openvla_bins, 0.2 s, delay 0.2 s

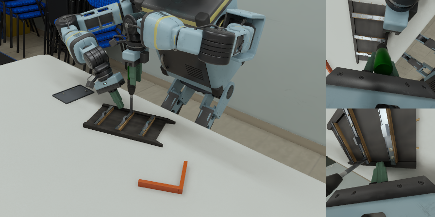R -169 -14 1341, 41 86 29, -84 24 49, 0. L -101 -105 1242, -5 88 48, 41 -41 81, 28. Base. Camera 1461, 8 -86 -50

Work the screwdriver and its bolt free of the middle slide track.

128 128 128 128 128 128 0 128 128 128 128 128 128 44 128 128 128
